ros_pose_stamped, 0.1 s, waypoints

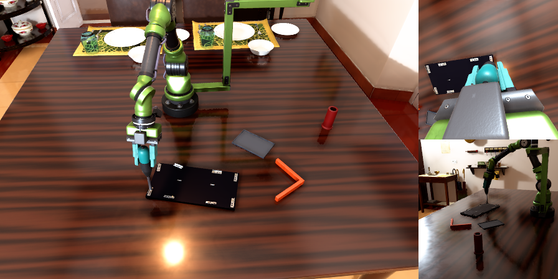R 480 -107 165, 34 -8 -94, -22 -98 1, 40. Camera 1111 41 865, -71 6 -70, 9 100 0
pose: {position: {x: 0.4799, y: -0.1066, z: 0.1647}, orientation: {x: 0.978, y: -0.109, z: 0.175, w: 0.023}}
gripper: {position: 0.0396}

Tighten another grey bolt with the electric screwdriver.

pose: {position: {x: 0.4787, y: -0.1067, z: 0.1617}, orientation: {x: 0.979, y: -0.109, z: 0.173, w: 0.021}}
gripper: {position: 0.0300}
